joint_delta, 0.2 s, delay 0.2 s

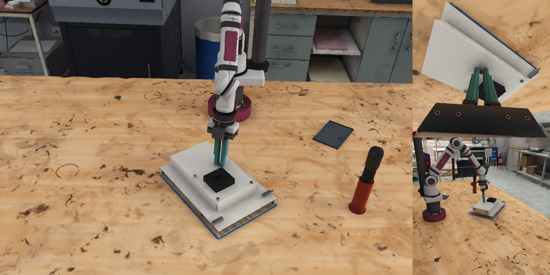R joints 4 33 110 -14 37 16, 402 -36 80, 9 -5 -99, 42 91 -1, 8. Camera 1276 -46 815, -80 -3 -60, -4 100 0

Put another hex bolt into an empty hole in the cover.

R500506500502492503497
